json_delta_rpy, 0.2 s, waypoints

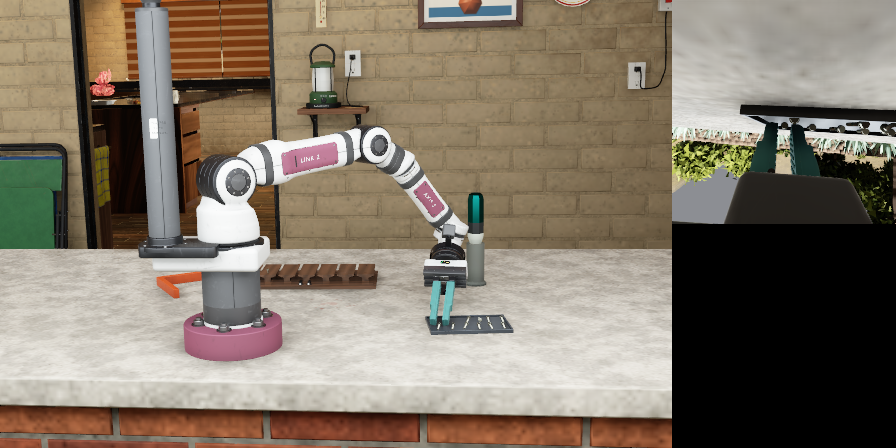R 121 -358 17, -86 10 -50, -12 -99 0, 11. Camera -1460 -347 487, 98 11 -18, 11 -99 -2

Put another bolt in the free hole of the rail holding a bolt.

{"arm": {"position": {"x": 0.2, "y": -0.1, "z": 0.1}, "rotation": {"roll": -0.2, "pitch": -0.2, "yaw": -0.4}, "grip": 0.00}}
